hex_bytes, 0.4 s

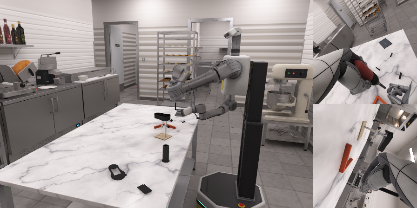R 171 560 1841, -83 25 50, -53 -6 -85, 0, tips 19 46 122, 20 57 123, 7 48 69, -11 46 61. L 162 364 1841, 1 100 4, 23 4 -97, 26, tips 15 -30 134, 27 -74 136, 7 -70 135, -11 -68 131. Base. Camera 1424, 0 24 97, 100 0 0

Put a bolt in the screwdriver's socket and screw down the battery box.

800800800800800800FFF80080080080080080080080080080080080081180B83A8017FA74CE60800800800800800800800800800800800800800800800
